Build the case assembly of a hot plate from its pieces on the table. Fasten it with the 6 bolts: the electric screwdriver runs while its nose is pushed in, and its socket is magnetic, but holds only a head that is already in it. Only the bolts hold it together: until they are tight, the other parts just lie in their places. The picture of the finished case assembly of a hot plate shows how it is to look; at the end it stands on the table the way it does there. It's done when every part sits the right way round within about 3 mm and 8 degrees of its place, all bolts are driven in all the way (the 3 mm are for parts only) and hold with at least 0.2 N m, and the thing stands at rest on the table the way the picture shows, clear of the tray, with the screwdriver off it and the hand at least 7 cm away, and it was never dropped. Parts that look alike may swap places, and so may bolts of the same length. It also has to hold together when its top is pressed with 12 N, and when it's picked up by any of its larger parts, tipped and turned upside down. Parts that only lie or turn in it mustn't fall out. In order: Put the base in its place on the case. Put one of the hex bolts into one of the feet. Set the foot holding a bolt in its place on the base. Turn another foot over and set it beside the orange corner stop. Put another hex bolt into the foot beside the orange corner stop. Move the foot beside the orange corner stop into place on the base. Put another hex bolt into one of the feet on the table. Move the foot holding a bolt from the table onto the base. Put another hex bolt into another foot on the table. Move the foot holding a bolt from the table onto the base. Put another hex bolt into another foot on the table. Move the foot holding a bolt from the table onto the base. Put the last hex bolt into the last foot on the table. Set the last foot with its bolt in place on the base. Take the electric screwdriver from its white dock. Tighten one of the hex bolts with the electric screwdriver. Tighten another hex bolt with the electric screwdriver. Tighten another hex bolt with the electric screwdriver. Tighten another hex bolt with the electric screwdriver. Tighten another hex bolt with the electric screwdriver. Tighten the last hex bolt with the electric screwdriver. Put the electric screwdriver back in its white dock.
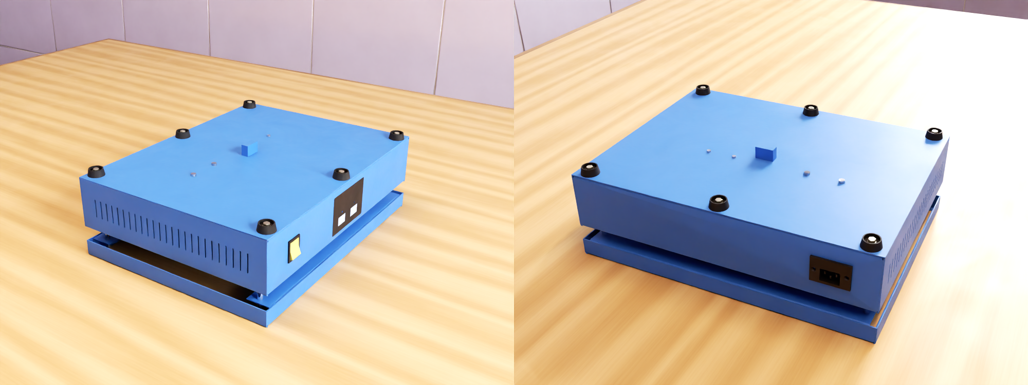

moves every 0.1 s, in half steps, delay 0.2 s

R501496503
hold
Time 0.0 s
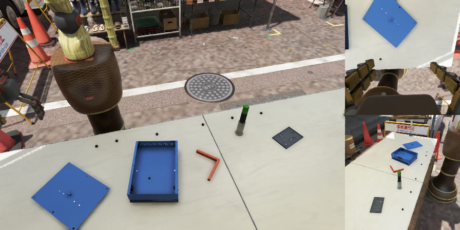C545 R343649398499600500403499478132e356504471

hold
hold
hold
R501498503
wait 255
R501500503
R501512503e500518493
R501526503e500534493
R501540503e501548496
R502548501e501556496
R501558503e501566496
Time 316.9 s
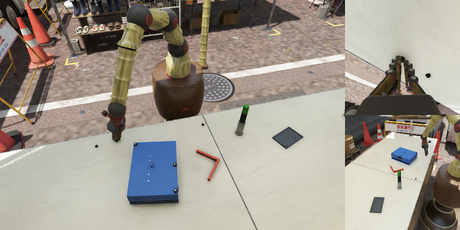C545 R409734442472595515449499414006e462584486

hold
hold
hold
hold
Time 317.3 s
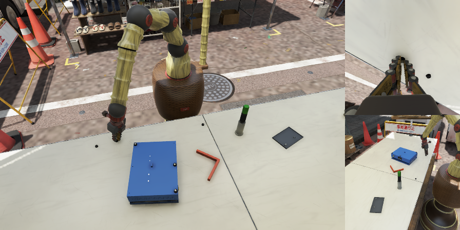C545 R409734442472595515449499414006e462584486

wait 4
R501498503
hold
R503500502
hold
R504500501
R504500501
R503500502496500492500
R501498503488500482500
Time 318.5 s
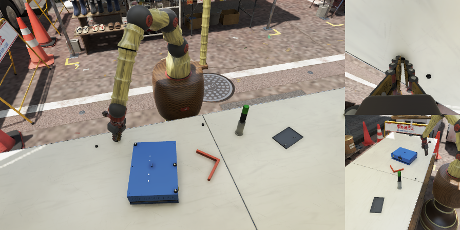C545 R409734441472595515449499414006e462584486

R495498507484502474500
R493498507482502470500
R491500506481500468500
R491500506480500469500
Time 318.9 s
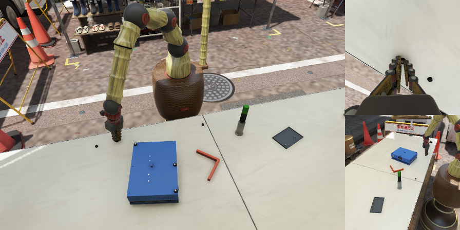C545 R409735442484598508448499414006e458583488

R494500505488500479500
hold
hold
R502498501499500502500
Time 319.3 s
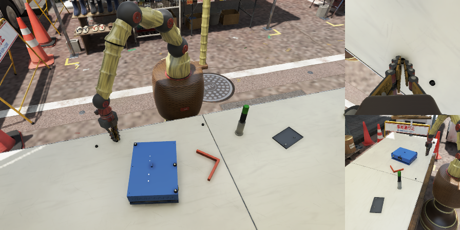C545 R407735443502600498448499414006e450583494

hold
hold
hold
hold
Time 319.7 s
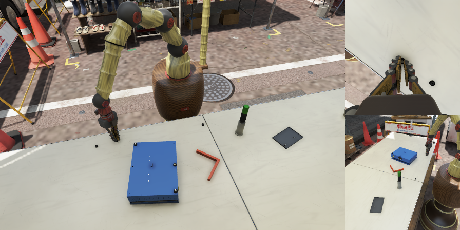C545 R408735443501600497449498414006e450583494

hold
R499496502
R499494502500500500520
hold
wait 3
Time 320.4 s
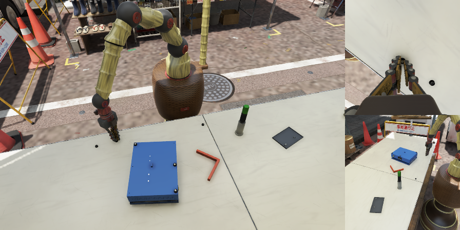C545 R407735443502600497449499414007e450583494

hold
hold
R504498501501500503500
R508502498503500507500
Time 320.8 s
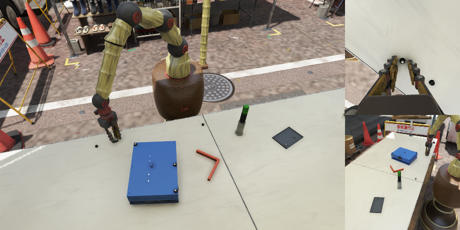C545 R407735443502600497449499414026e450583494

R508504498
R506504502
R502502504
hold
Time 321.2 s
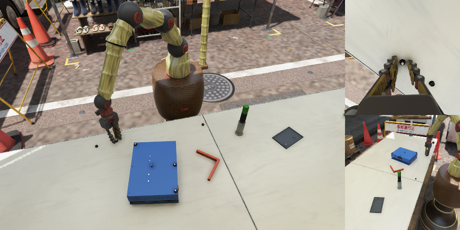C545 R408736442499600499449498414026e451583493

hold
hold
hold
hold
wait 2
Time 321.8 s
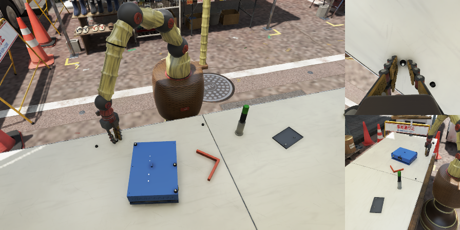C545 R408736442499600499449498414026e451583492

hold
hold
R502496501500500500486
hold
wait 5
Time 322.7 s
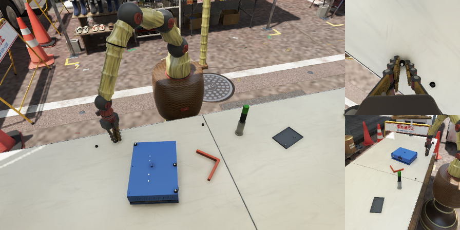C545 R408736442499600499449498414014e451583492

hold
hold
hold
hold
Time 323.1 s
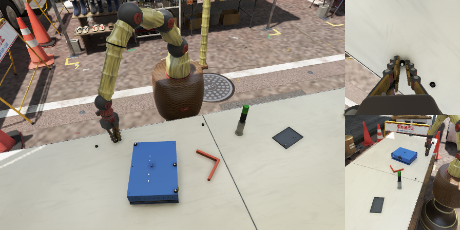C545 R408736442499600499449498414014e451583492

hold
hold
hold
hold
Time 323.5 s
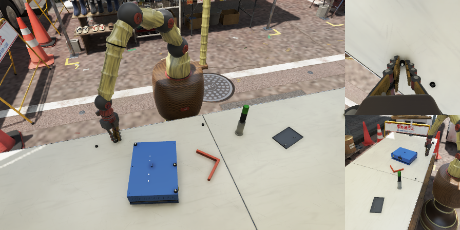C545 R408736442499600499449498414014e451583492

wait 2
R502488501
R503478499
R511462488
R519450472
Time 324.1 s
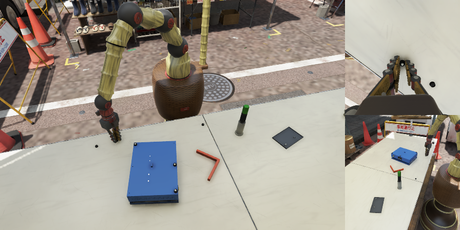C545 R408736442499600499449498414014e451583493

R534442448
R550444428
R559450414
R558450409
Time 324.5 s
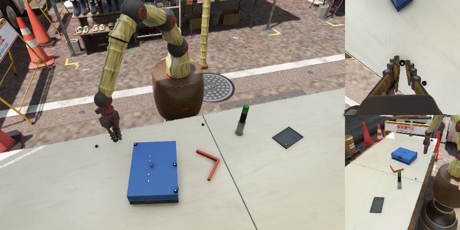C545 R415725432498600499449498414014e458578492

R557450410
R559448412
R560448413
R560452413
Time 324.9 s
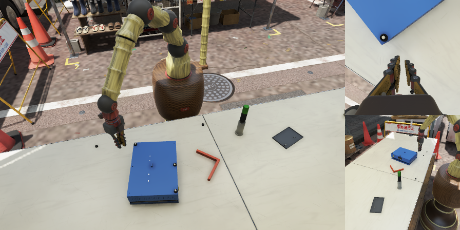C545 R426715414498600499449498414012e466578485

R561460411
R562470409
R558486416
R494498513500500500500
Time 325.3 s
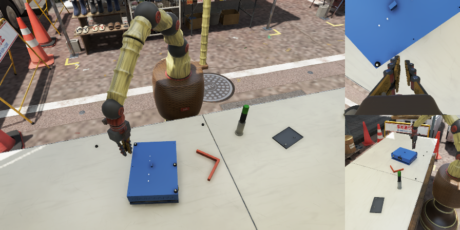C545 R436708397498600499449499414012e471580480

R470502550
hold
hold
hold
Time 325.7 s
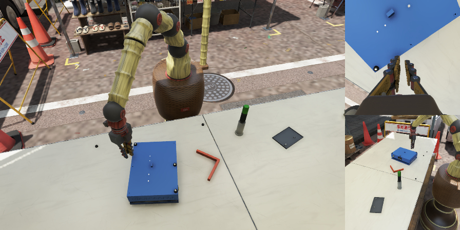C545 R437708397499600499448499414012e472581479

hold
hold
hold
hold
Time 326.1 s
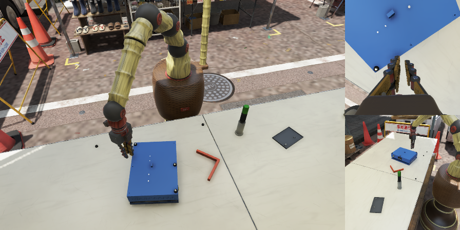C545 R437708396498600500448499414012e472581479

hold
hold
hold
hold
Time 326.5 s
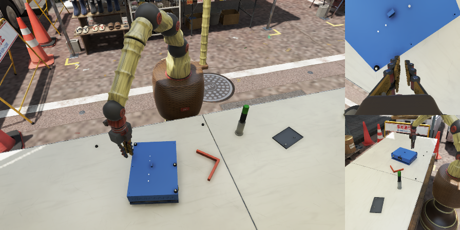C545 R437708397499600499448499414012e472580479

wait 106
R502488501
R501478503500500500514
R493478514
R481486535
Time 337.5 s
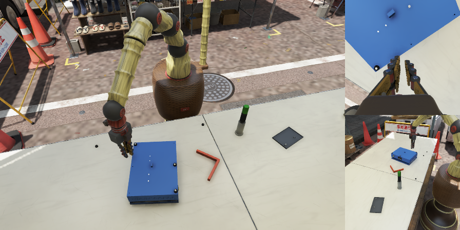C545 R437707396499600499448499414012e472580479

R466510557
R456532571
R452552581
R448554579
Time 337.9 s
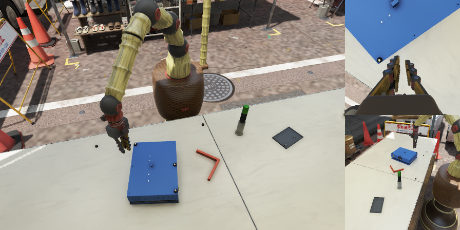C545 R431709406499600500448499414023e469577484

R447556580
R450554582
R457548577
R465540565
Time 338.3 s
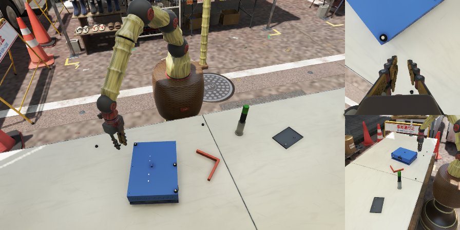C545 R420721422499600499449499414026e462579488

R474532545
R486524527
R496514512
hold
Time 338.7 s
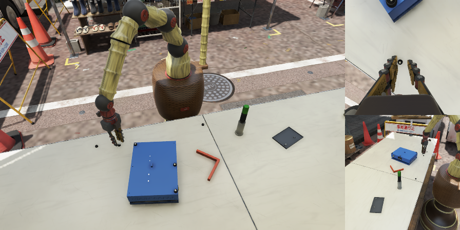C545 R415728431499600499449499414026e458580490

hold
hold
hold
hold
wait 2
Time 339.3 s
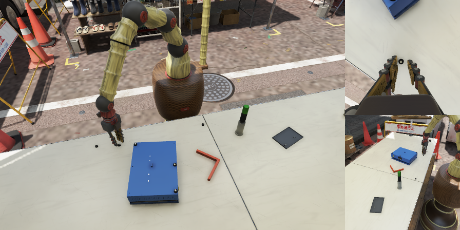C545 R414729432499600500448499414026e457581490

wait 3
R499498504
R497502508
R496508512
R498518511
R499522509
R499524504
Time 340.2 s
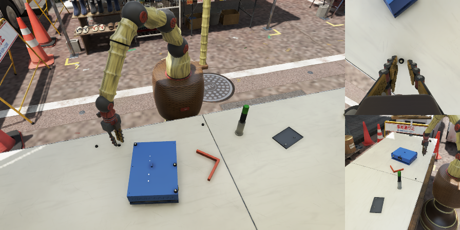C545 R414730433499600500448499414026e456581490

R501518503
R503514502
R503508502
hold
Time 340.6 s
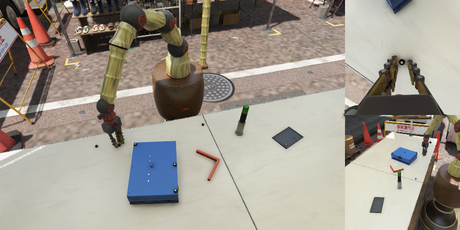C545 R413735434499600500448499414026e455584488

hold
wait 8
R501498503500500500486
hold
hold
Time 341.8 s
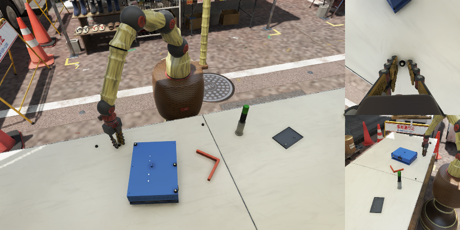C545 R414737434499600500448499414026e454585488

hold
hold
R502496501
hold
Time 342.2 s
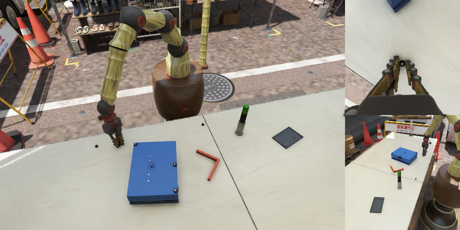C545 R414737434499600500448499414015e454585488

hold
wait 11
R501488503
R502476501
R506458495
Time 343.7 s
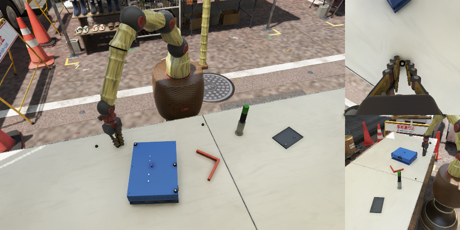C545 R414737434499600500448499414015e454585488

R515444486
R526436462
R535432442
R546434427
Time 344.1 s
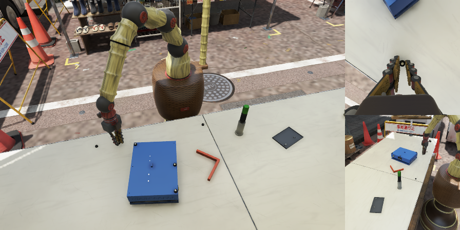C545 R415729432499600500448499414015e457582490

R551438426
R553442423
R555448421498500499500
R555456417
